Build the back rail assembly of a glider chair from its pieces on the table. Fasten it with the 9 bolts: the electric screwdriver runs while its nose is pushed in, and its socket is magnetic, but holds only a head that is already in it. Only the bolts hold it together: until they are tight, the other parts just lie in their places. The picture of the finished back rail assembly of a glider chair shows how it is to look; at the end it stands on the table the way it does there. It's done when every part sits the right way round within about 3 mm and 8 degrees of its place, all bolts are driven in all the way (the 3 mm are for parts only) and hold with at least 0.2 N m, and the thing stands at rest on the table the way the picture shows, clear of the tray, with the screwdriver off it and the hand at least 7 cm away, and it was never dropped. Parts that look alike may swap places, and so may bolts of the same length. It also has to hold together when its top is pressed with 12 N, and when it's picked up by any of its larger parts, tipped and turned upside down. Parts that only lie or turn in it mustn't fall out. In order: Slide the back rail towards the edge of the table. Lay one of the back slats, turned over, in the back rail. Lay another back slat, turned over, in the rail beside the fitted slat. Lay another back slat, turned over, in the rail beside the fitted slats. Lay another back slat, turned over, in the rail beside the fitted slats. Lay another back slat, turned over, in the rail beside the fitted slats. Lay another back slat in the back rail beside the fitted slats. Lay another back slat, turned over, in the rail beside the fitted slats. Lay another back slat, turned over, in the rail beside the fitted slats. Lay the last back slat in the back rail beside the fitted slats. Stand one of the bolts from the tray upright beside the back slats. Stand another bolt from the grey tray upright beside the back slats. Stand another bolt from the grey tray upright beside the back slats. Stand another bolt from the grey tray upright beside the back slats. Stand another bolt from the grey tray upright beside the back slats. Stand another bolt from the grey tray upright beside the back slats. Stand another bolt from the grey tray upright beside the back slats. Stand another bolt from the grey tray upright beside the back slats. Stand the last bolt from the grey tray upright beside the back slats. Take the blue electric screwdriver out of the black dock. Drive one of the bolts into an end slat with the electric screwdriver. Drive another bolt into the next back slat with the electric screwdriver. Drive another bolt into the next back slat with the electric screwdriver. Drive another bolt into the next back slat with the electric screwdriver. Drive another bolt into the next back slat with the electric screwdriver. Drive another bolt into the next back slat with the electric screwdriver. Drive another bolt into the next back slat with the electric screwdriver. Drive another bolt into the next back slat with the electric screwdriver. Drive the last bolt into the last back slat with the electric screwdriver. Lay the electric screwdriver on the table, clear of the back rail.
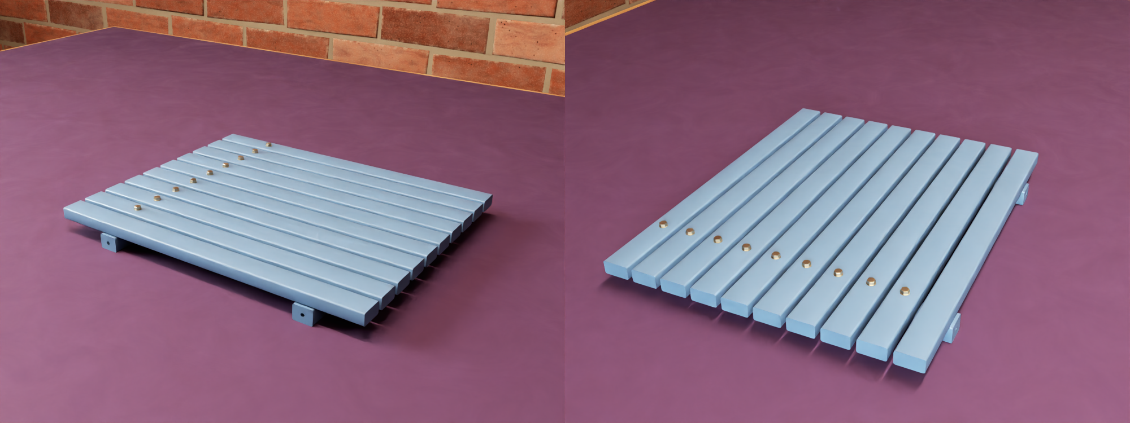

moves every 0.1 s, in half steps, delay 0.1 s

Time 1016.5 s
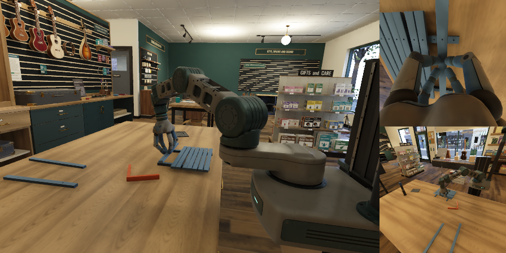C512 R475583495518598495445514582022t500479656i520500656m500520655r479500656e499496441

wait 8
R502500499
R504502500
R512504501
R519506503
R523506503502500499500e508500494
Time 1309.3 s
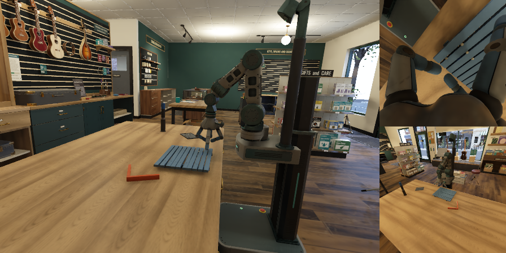C512 R532584532499600501402499518014t500484627i624500638m500516627r376500638e579468511

hold
hold
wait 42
R500494500
R500482500e500482500
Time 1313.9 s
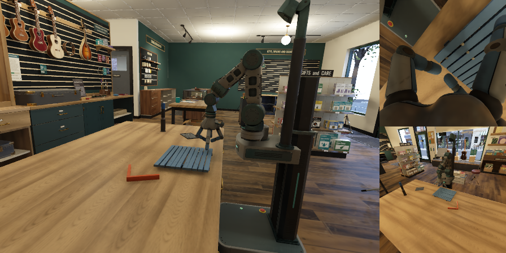C512 R532584532500600501402500518014t500484627i624500638m500516627r376500638e579468510

R500466500e496462502
R500452500e494448502
R500444500e496442502
R500442500e496440502
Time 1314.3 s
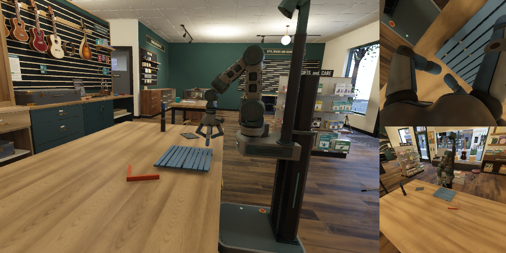C512 R532576532500600501402500518014t500484627i624500638m500516627r376500638e579459511

R502446499e492438501
R502454499e488442503
R500468500e486454504
R501484502
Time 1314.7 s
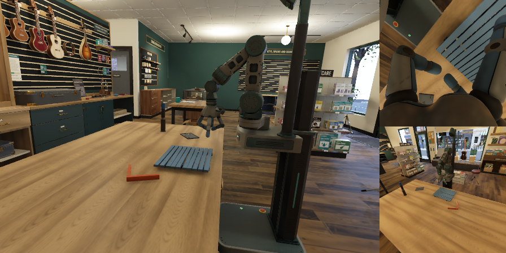C512 R532565532500600501402500518014t500484627i624500638m500516627r376500638e579449511

hold
R500500500
hold
hold
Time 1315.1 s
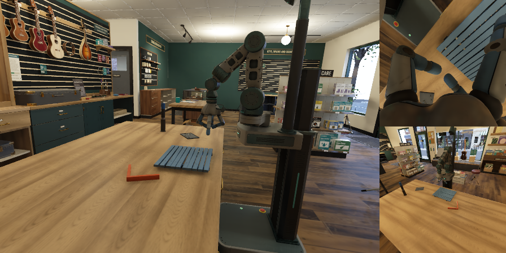C512 R532564532500600501402500518014t500484627i624500638m500516627r376500638e579448511

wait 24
R500500504
R495502515
R490508533500498500500
R487512556500496500500
